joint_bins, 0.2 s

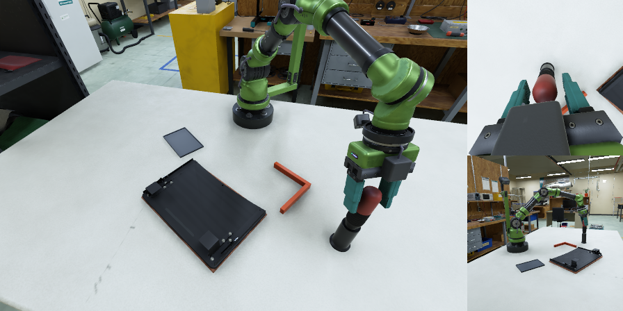R joints 7 40 -3 65 -20 71 -9, 573 -103 175, 24 -9 -97, -34 -94 0, 58. Camera 678 -441 542, -65 33 -69, 47 88 -2

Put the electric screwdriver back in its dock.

127 126 127 113 122 148 120 156
